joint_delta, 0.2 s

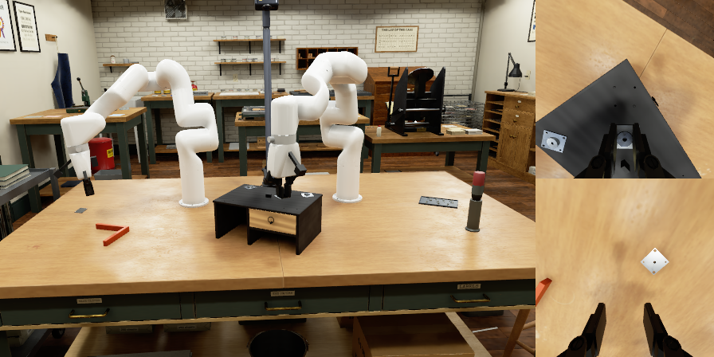R joints 21 -22 -96 133 -25 54 9, 153 -724 108, 0 12 -99, -92 -39 -5, 48. L joints 38 16 -4 103 1 61 61, 506 18 192, 0 0 -100, 46 -89 0, 19. Camera 1756 -84 585, -96 4 -27, 5 100 -1

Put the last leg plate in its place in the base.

R564468403477430454498500 L500500500500500501500481
